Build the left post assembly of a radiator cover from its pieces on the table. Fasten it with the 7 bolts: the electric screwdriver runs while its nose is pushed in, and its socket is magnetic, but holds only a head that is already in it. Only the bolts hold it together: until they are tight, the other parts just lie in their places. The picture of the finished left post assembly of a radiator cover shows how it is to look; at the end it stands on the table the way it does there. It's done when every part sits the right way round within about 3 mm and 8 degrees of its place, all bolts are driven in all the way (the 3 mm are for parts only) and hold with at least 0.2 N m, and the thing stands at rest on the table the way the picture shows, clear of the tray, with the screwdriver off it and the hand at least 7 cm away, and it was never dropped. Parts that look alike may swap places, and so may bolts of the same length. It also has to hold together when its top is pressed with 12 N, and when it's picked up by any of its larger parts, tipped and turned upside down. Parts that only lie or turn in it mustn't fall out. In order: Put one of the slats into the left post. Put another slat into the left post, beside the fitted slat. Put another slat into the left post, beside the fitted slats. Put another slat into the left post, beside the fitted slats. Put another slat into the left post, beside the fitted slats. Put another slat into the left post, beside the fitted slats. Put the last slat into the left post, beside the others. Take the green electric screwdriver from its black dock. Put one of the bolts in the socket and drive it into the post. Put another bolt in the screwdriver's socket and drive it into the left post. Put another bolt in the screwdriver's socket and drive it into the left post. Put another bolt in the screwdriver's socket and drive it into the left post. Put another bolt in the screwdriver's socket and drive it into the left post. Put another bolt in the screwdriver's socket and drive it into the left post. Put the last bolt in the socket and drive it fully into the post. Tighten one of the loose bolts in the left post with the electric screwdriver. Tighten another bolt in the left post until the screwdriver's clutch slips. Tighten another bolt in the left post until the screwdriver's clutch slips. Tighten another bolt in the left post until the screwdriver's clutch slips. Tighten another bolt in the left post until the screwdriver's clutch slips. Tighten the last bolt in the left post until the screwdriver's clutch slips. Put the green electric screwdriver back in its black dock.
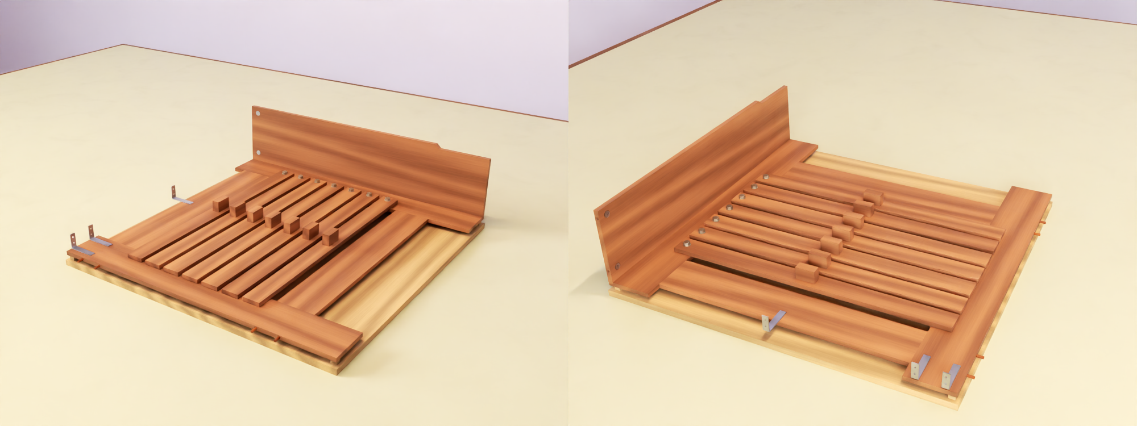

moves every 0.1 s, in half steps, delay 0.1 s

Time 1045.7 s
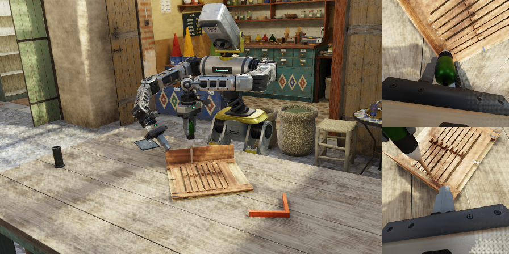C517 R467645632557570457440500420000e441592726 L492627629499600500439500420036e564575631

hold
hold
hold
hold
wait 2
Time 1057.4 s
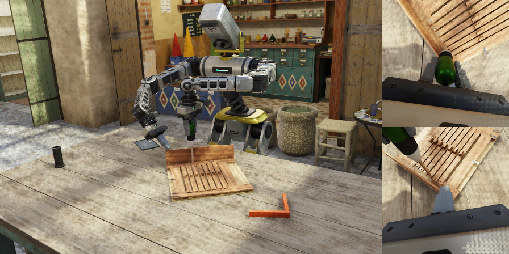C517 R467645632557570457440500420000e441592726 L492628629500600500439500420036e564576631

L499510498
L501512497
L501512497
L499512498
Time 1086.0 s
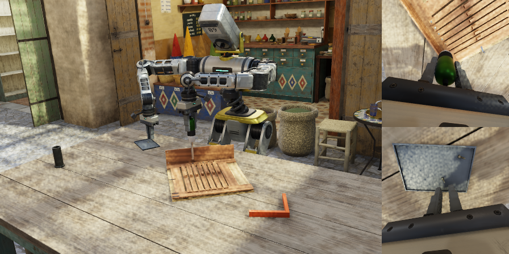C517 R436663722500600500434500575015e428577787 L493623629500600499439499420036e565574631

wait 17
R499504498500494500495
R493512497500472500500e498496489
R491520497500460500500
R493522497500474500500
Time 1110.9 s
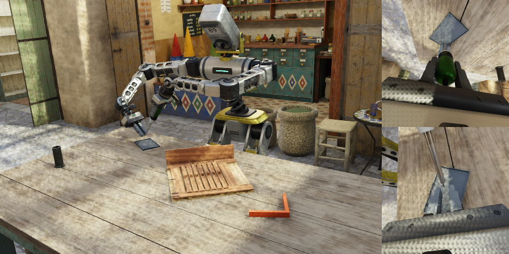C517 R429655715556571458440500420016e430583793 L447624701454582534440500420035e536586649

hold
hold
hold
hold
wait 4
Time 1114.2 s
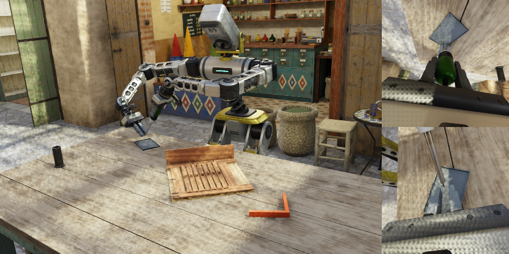C517 R429655715556571458440500420016e430583793 L447624701454582534440500420035e536586649

hold
hold
hold
hold
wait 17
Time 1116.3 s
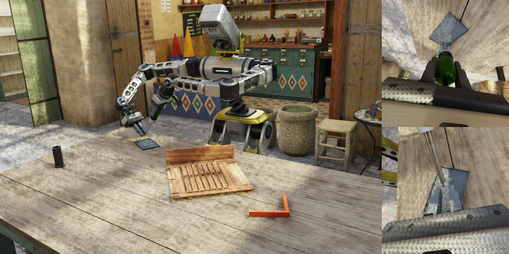C517 R429655715556571458440500420016e430583793 L447624701454582534440500420035e536586649

hold
hold
hold
hold
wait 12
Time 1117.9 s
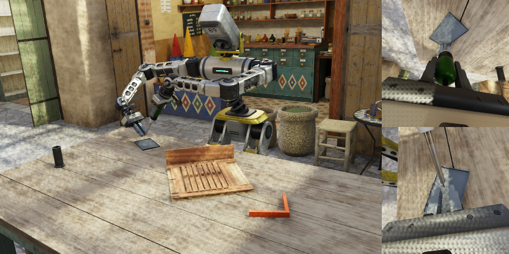C517 R429655715556571458440500420016e430583793 L447624701454582534440500420035e536586649

hold
hold
hold
hold
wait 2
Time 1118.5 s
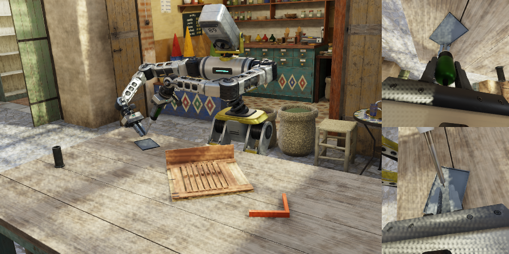C517 R429655715556571458440500420016e430583793 L447624701454582534440500420035e536586649

hold
hold
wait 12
L500496500
L507480493
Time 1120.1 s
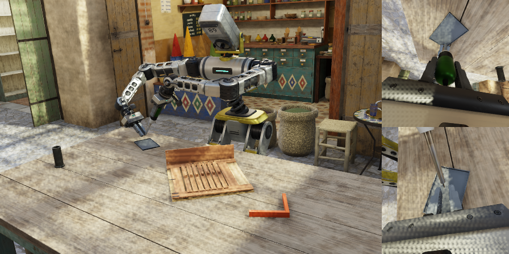C517 R429655715556571458440500420016e430583793 L447624701454582534440500420035e536586649

L517462486
L522450486
L519442493
L513430491
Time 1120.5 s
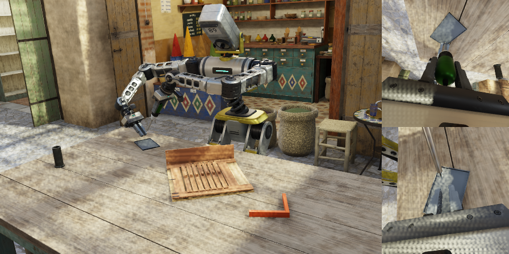C517 R429655715556571458440500420016e430583793 L450616699454582534440500420035e539581646

R502498499500500500503 L511422484
R510496482 L524438456496500493500
R518492462499500498494 L539464425487500484500e527458480
R528486444498500497500e490504470 L547484407485500481500
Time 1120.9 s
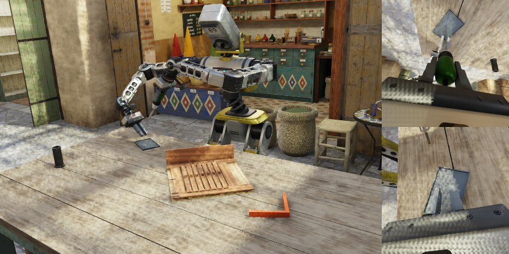C517 R430655713556571457439500420019e430583793 L454603694456584533440500420035e540575645

R535484432497500495492 L548496405485500481500
R538482416494500494500 L546502401485500481500
R538484404496500493500 L546506399484500479500
R538480400497500495500 L548502400484500479500
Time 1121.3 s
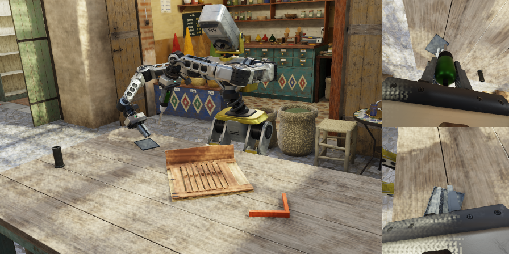C517 R437652698558568456440500420011e428585784 L464601673469592523440500420035e548569640

R539478401495500496500 L549502402485500481500
R539478406494500494500e498502427 L553500401485500481500
R541478409494502494497 L553496401485500481500
R542476411494502494504 L552498400484500479500
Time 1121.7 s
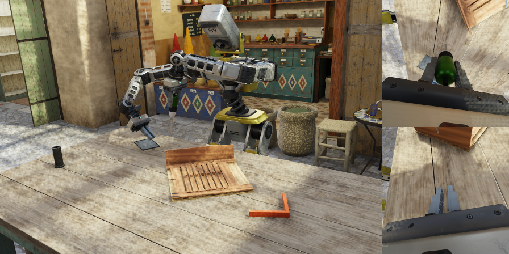C517 R445647676562564454440500420011e426587767 L475602651484598512440500420035e553566637

R542478411496500493507 L550508404484500479500
R544480410496500493500 L539538427489500486500
R547480407494500494495 L526572455493500493500e520526487
R543482408495500496500 L512584478
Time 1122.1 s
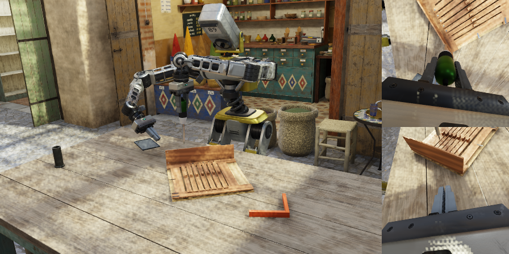C517 R455642656565559452440501420003e429588751 L486605632498600502440500420035e557566635

R536482412495502496500 L502576492
R528488429497502495500 L498558501
R521498448497500495500 L498540501
R518508465 L498518501
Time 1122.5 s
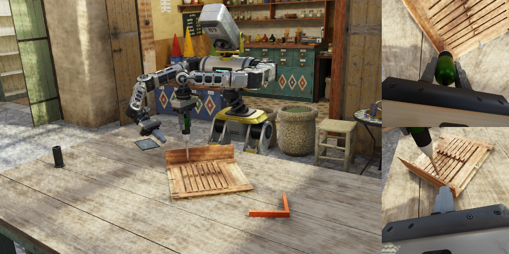C517 R463639638567555450440501420000e435591735 L487622629499600501440500420035e559573633

R515518479
R506522491e509506487
R501524497 L501498502
R500520500 L500498500
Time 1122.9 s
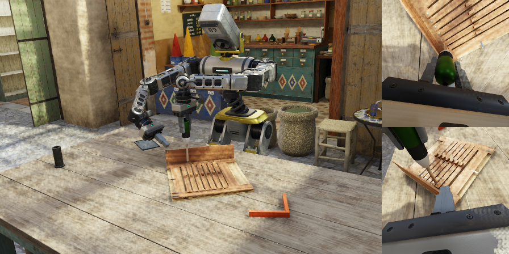C517 R466642632568554450440500420000e439593729 L487625629499600500440500420035e559575633

R501514502
hold
hold
hold
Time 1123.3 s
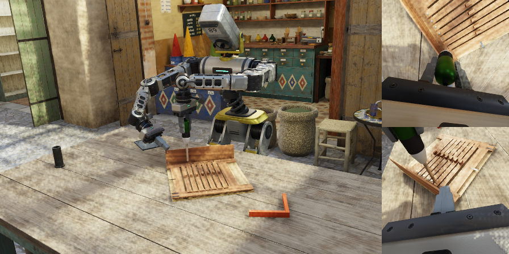C517 R466645632567554449440500420000e440595728 L487625629499600501440500420035e559575633

hold
hold
hold
hold
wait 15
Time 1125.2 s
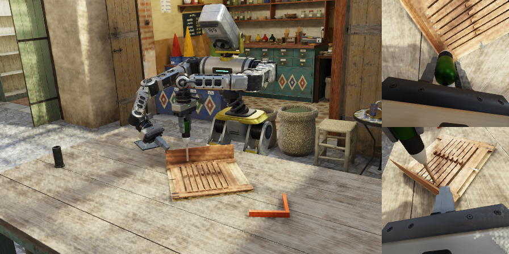C517 R466645632567554449440500420000e440595728 L487625629499600501440500420035e559575633

hold
hold
hold
hold
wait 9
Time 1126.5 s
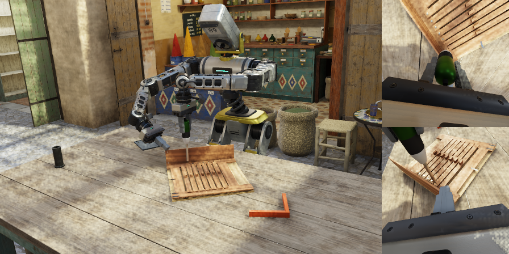C517 R466645632567554449440500420000e440595728 L487625629499600501440500420035e559575633

hold
hold
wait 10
L500500500
L501502497
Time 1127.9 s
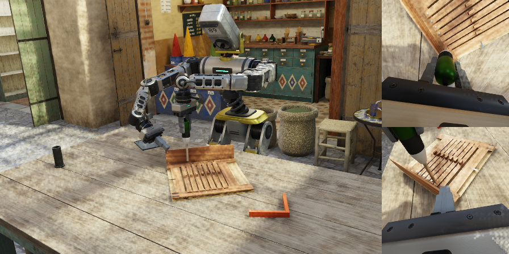C517 R466645632567554449440500420000e440595728 L487625629499600501440500420035e559575633

L501504497
L499506498
L500504500
L500502500
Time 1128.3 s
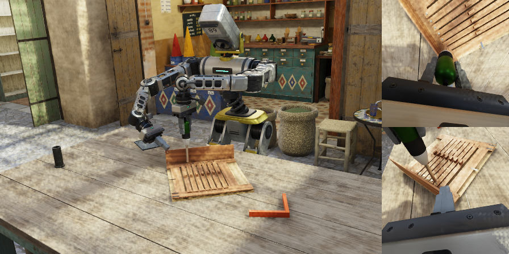C517 R466645632567554449440500420000e440595728 L487626628499600501440500420035e559576633

L500502500
L500502500
hold
L503500501
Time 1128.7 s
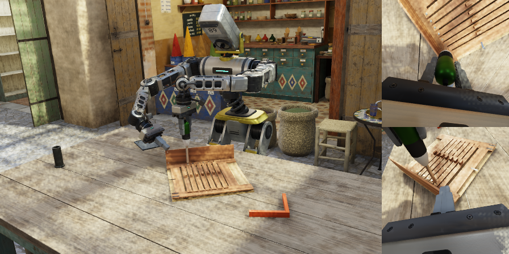C517 R466645632567554449440500420000e440595728 L487627628499600501440500420035e559576633

L501500502
L499500503
hold
L498498501
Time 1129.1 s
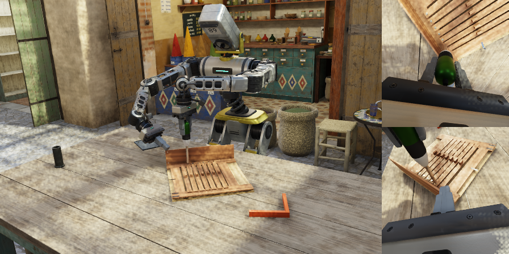C517 R466645632567554449440500420000e440595728 L487627629499600500440500420035e559576633

L497498499
L496498498
L498498497
L502498496
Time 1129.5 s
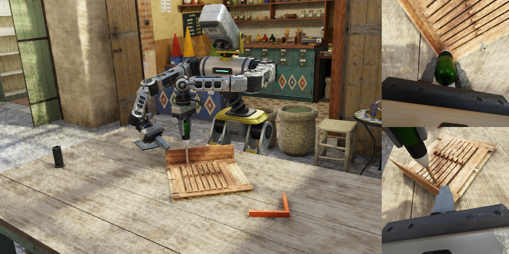C517 R466645632567554449440500420000e440595728 L486627629499600501440500420035e559576633

hold
L503498498
L503498501497500499500e503492498
L504498502
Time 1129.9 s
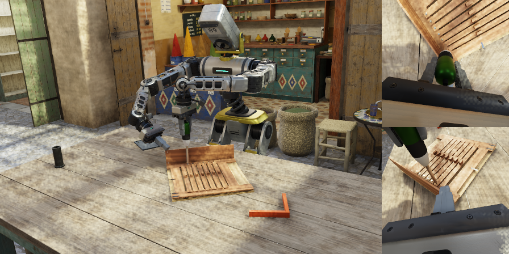C517 R466645632567554449440500420000e440595728 L487627628499600501440500420035e559576633

R501504502 L501500502
L497500499
L494500499
L497502499
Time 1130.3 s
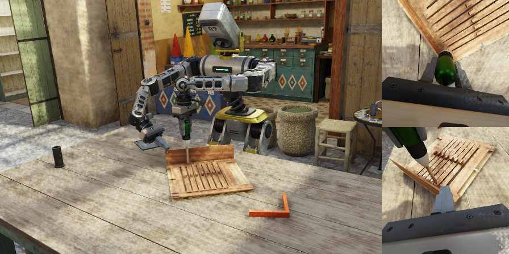C517 R466645632568553449440500420000e440594728 L487627629499600500440500420035e559576633

hold
hold
hold
hold
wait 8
